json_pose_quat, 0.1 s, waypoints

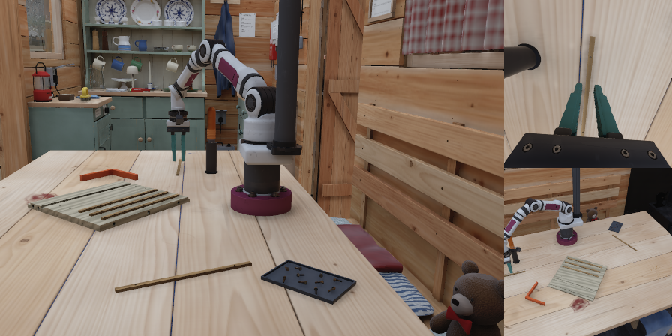R 241 -457 807, 0 1 -100, 100 -1 0, 20. Camera 188 1221 1149, -13 -97 -22, -99 12 2
{"arm": {"position": [0.241, -0.457, 0.807], "rotation": [0.001, -0.710, -0.705, -0.003], "gripper": 0.020}}

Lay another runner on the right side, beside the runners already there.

{"arm": {"position": [0.241, -0.457, 0.777], "rotation": [-0.001, -0.710, -0.704, -0.002]}}
